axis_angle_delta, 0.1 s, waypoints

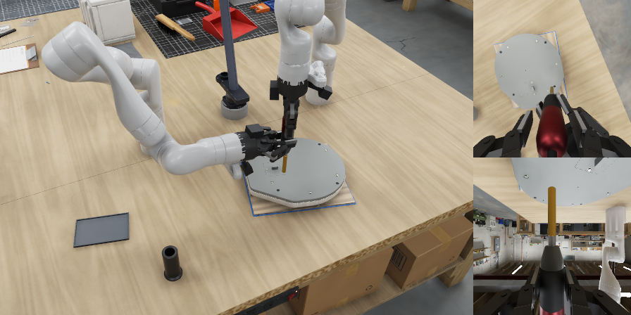R 450 -68 992, 0 98 -17, -100 0 0, 33. L 451 -59 1043, 1 0 -100, 88 -48 1, 58. Camera 1199 -571 1741, -67 32 -67, 44 90 0

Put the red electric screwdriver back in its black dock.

right position: 0.0 -0.1 0.1; rotation: 0.12 -0.15 -0.98 0.5; gripper: 2.0
left position: 0.0 0.0 4.0; rotation: -0.98 -0.21 0.04 0.9
